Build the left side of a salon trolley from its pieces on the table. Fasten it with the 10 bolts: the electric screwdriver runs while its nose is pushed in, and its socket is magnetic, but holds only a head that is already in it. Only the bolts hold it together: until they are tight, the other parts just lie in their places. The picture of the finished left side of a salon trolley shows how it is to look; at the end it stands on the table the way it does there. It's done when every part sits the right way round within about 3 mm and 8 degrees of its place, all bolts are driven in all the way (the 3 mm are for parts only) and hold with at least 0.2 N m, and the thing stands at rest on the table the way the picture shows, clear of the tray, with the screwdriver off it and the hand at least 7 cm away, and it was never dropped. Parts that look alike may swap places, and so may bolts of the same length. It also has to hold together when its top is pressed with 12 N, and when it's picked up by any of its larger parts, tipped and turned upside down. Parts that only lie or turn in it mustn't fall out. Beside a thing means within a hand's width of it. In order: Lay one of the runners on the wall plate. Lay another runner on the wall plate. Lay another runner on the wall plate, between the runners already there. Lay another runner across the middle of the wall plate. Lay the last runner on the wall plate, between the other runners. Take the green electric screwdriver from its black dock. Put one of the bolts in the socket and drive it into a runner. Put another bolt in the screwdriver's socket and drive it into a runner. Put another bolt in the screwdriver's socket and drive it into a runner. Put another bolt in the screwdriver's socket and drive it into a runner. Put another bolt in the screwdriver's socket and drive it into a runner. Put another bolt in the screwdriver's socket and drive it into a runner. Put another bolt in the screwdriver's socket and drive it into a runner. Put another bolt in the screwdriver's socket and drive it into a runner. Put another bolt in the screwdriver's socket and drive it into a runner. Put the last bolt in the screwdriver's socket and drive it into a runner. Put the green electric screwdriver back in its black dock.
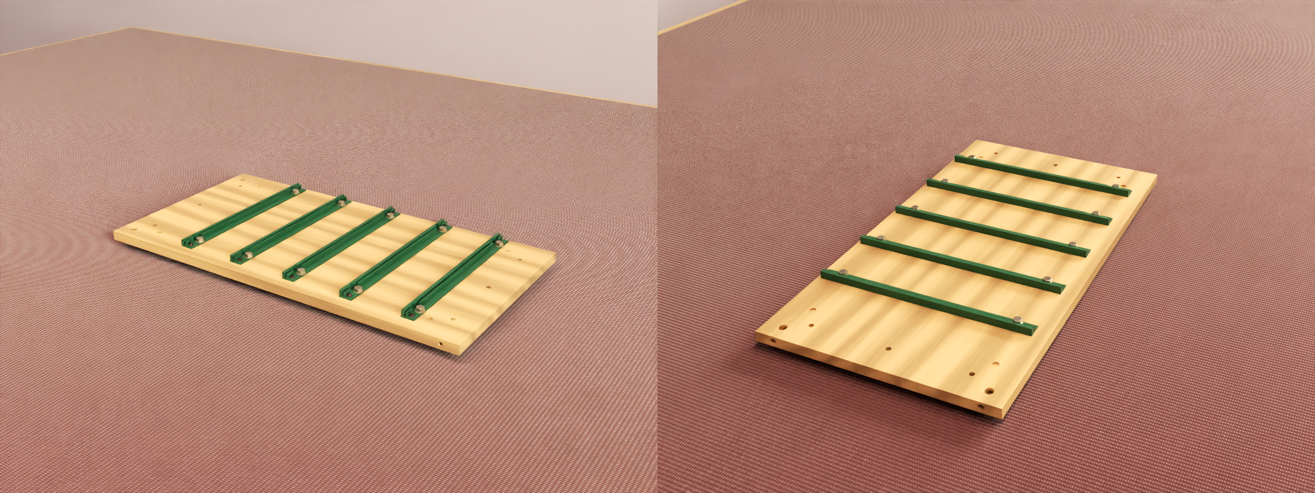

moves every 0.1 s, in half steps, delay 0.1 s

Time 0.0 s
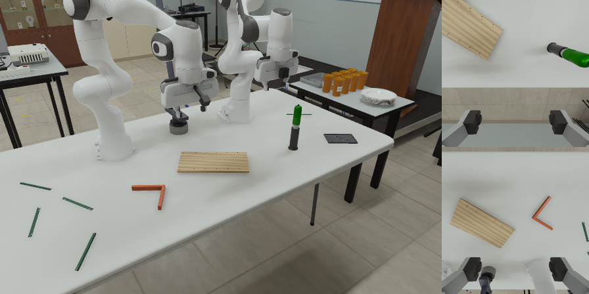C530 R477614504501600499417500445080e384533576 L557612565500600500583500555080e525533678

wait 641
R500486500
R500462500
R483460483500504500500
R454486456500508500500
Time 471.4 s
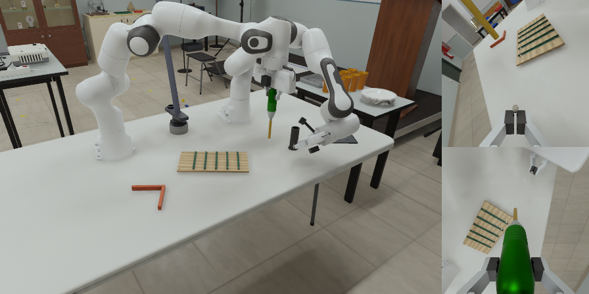C530 R552616550499600499555500417036e434558560 L579673552407528477495551586003e586573637

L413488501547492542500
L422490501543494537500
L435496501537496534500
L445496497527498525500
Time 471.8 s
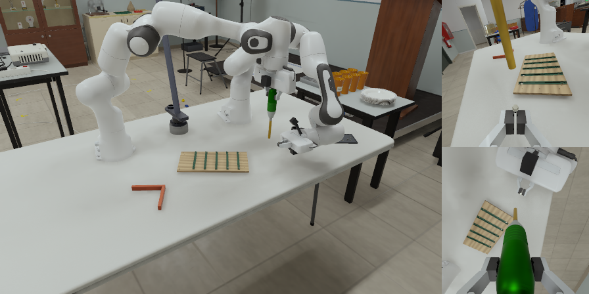C530 R552616550499600499555500417036e434558560 L562671552403508476478515596003e585574635

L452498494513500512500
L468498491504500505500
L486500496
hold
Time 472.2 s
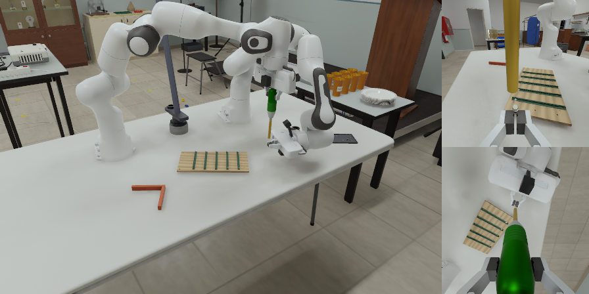C530 R552616550499600499555500417036e434558560 L552670550403500476476499597003e584575633

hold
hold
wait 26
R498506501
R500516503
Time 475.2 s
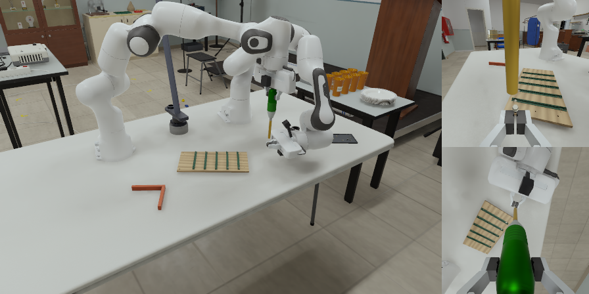C530 R552616550499600499555500417036e434558560 L551670551403500476476499597003e584575633

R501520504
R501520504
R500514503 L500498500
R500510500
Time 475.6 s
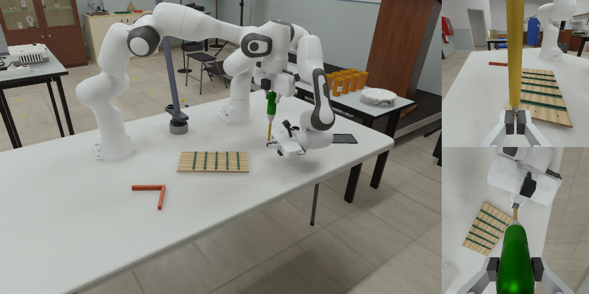C530 R553620551499600499555500417036e434558560 L551670551403500476476499597003e584575633

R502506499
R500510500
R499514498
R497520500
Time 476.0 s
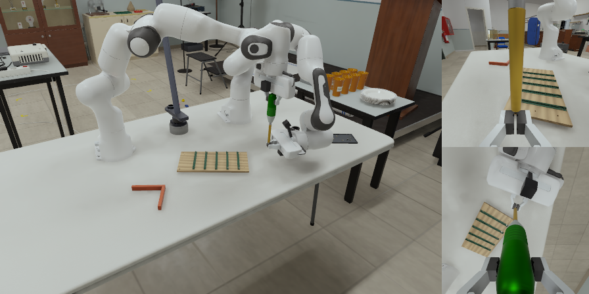C530 R553622551499600499555500417036e434558559 L552670551403500476476499597003e584575633

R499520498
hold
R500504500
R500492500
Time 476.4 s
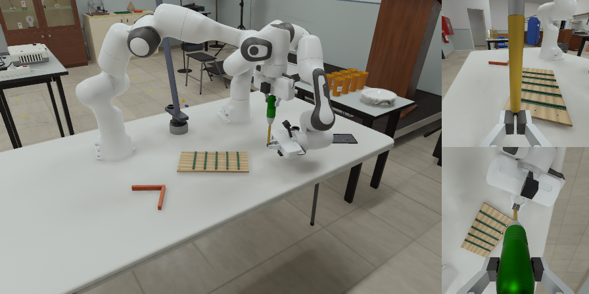C530 R553623551499600500556500417036e434558559 L552671551403500476476499597003e584575633

R500488500
R496492498
hold
hold
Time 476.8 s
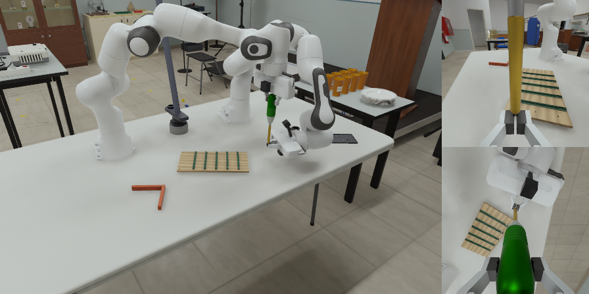C530 R552622551499600499555500417036e434558559 L551670550403500476476500597003e583574633

R497500500
R497506500
R497512500
R499518498
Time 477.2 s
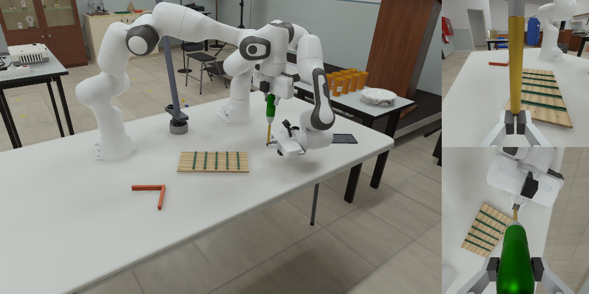C530 R552622551500600499555500417036e433557559 L551670550403500476476499597003e584574633

R497518497
hold
R497504500
R500494500
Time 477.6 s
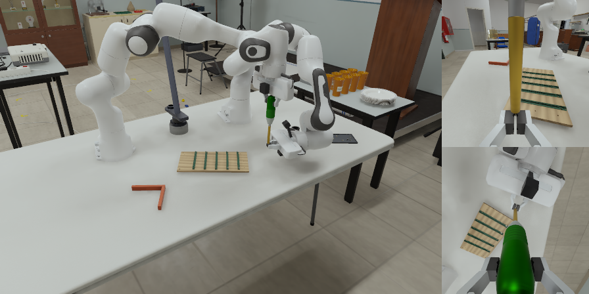C530 R552623551500600500556500417036e433557559 L551671551403500476476499597003e584575633

R500494500
hold
hold
L500500500500500500497
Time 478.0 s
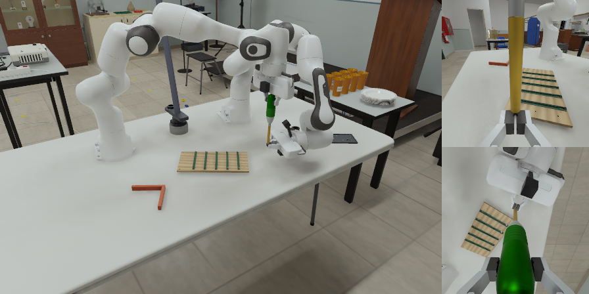C530 R552622551499600499555500417036e433557559 L551670550403500476476500597002e584574633

hold
hold
L500498500500500500508
L500498500500500500490
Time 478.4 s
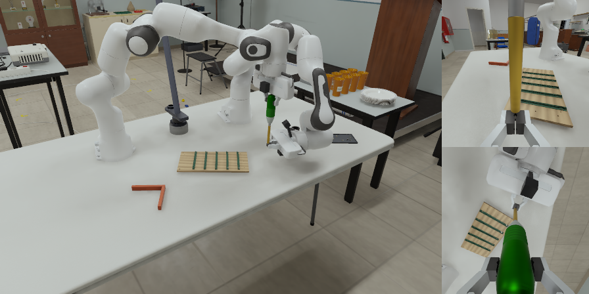C530 R552622551499600499555500417036e433557559 L551670550403500476476500597001e584575633

hold
hold
L500498500500500500508
L500498500500500500490
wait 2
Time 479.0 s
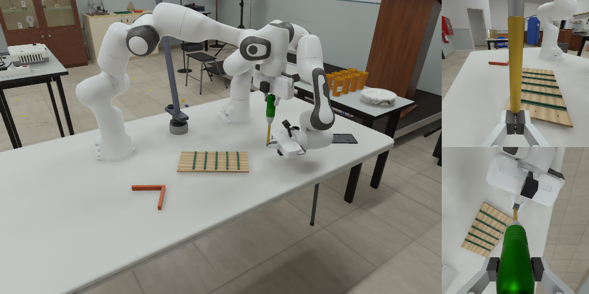C530 R552622551499600499555500417036e433557559 L551670550403501476476500597001e583574633

hold
hold
hold
hold
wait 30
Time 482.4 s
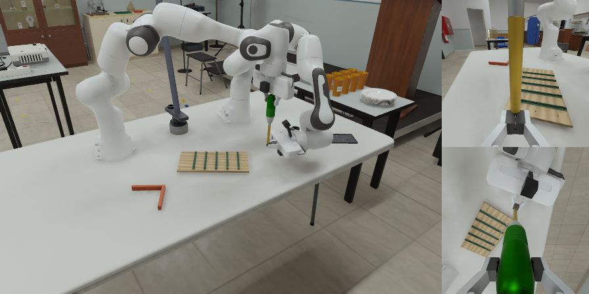C530 R552622551499600499555500417036e433557559 L551670550403501476476500597001e583574633

hold
hold
hold
hold
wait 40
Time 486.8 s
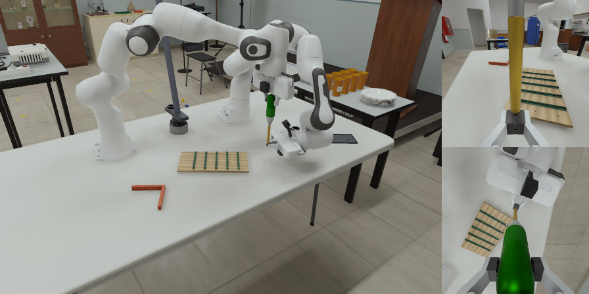C530 R552622551499600499555500417036e433557559 L551670550403501476476500597001e583574633

hold
hold
hold
hold
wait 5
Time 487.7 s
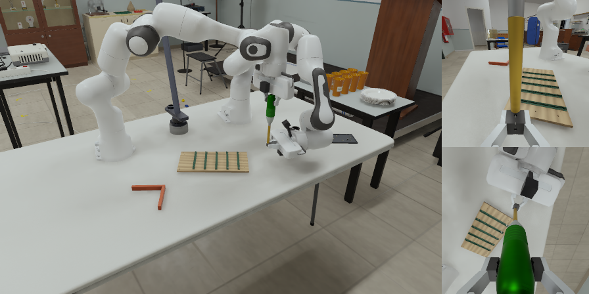C530 R552622551499600499555500417036e433557559 L551670550403501476476500597001e583574633

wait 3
L500500500500500500514
L500500500500500500508
hold
L501498502
L501498502500500500497
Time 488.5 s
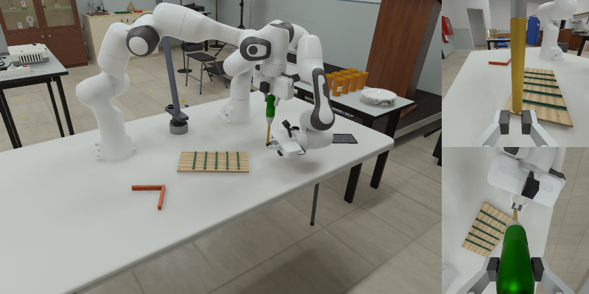C530 R552623550499600499555500417036e434557559 L551670550403501476476500597008e583574633

R500498500
R494492500 L511500501
R487480498 L533500508502500496497
R468478496 L562492510505500488500
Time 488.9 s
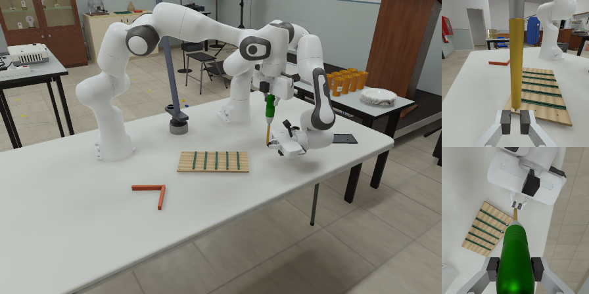C530 R551622550499600499555500417036e433557559 L553670551403501476476500597010e584574633

R440494491 L583474507507500478500
R416516488 L593460504512500471506
R407528488500500500500 L600456506514500467500
R406530489 L601460510512500465500
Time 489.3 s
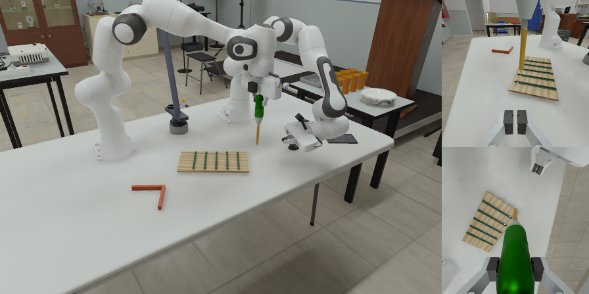C530 R540622549499600499556500417036e423549561 L568666552404515476476498597005e582569637

R404528490 L608468518512498465500
R404528487 L609476525512498465500
R404526487 L610484529512498465500
R409528486 L607490535512498465500
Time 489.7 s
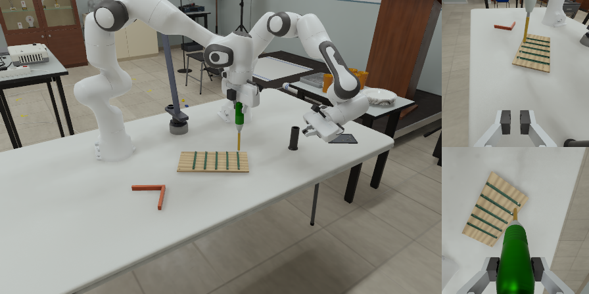C530 R520629547500600499556499417036e408540567 L590659556411541478474495596011e579562641

R414530487 L608496542514498464500
R426536488 L605498552514498464500
R440542491 L602498554512498465500
R461542494 L600502561511498464500
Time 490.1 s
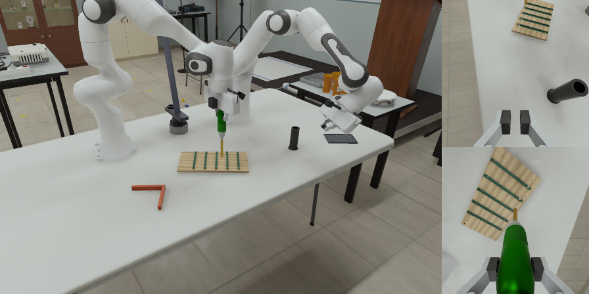C530 R501637544500600499556499417036e398536573 L615657566427566482470493595011e578560643

R482540497500500500500 L594506566511498464500
R497528500 L590510573511496464500
L584518578512496465500
L578524584514496464500
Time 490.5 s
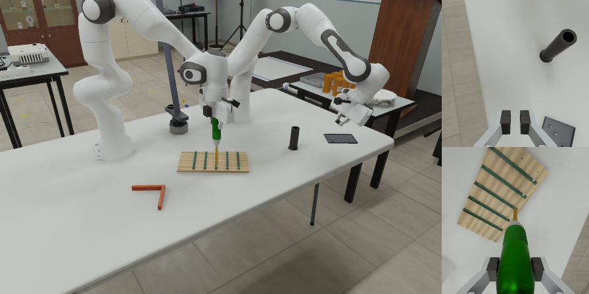C530 R497645543500600499556499417036e398536573 L635658580446583486466493594011e577557646

R500496500 L572534586513496463500
L565546584511498464500
L559560584511498464500e503498513
L551574577511496464500
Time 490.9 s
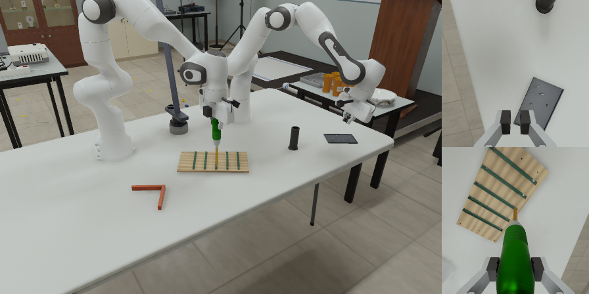C530 R497645543500600499556499417036e398536573 L650665597468595492462495593011e575554649

L543586568511496464500
L532592552510496465500
L523590539508498469500
L515578524506498476500
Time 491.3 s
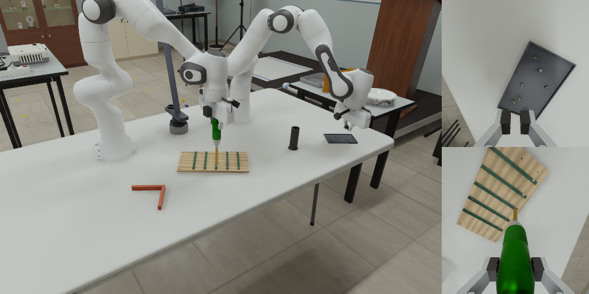C530 R497644543500600499556499417036e398536573 L658680609489599498459498591011e578557649

L508564509
L503544500503500495500
L500524500
hold
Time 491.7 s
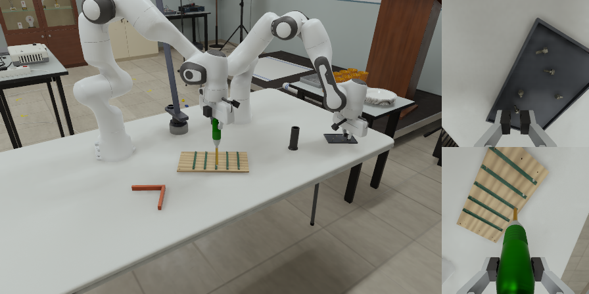C530 R497644543500600499556499417036e398536573 L661693612500600501458499591011e582563645

hold
hold
hold
hold
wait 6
